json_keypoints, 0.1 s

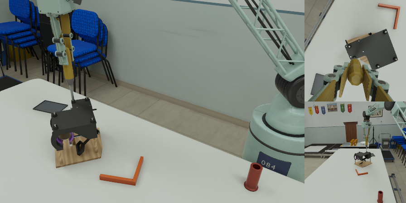R 508 -763 1127, 1 1 -100, 92 40 1, 31. Base. Camera 1096 10 1461, -73 -47 -49, -55 83 2
{"arm": {"points": [507.2, -764.9, 1247.3, 484.6, -773.5, 1126.9, 531.9, -753.1, 1127.6]}, "base": [0.0, 0.0, 0.000]}

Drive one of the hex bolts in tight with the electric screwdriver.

{"arm": {"points": [507.3, -765.6, 1242.4, 499.9, -766.7, 1122.3, 518.3, -758.8, 1122.7]}}
